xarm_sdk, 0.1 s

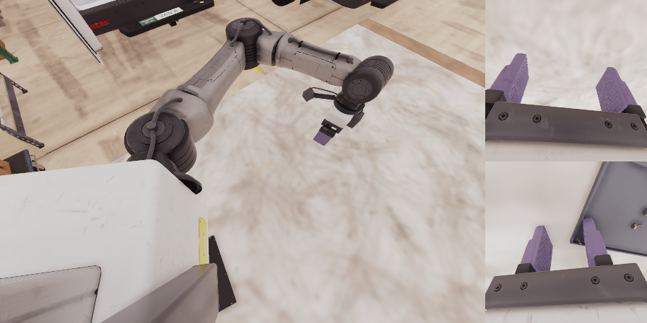R 467 -547 775, 0 -1 -100, -20 -98 1, 42. L 469 327 974, 0 -1 -100, 71 71 -1, 90. Base. Camera 167 58 1389, 5 42 -91, 99 -12 0
right.set_servo_cartesian([467.4, -546.6, 774.9, 179.5, 0.2, -11.7])
right.set_gripper_position(381)
left.set_servo_cartesian([468.9, 326.9, 973.5, -179.5, 0.1, 134.8])
left.set_gripper_position(810)
base.move(0.0, 0.0, 0.0)

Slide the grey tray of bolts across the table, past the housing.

right.set_servo_cartesian([474.1, -508.3, 772.9, 180.3, -0.2, -11.1])
right.set_gripper_position(362)
left.set_servo_cartesian([469.4, 329.8, 974.4, -179.7, 0.0, 134.8])
base.move(-0.1, -0.1, 0.0)
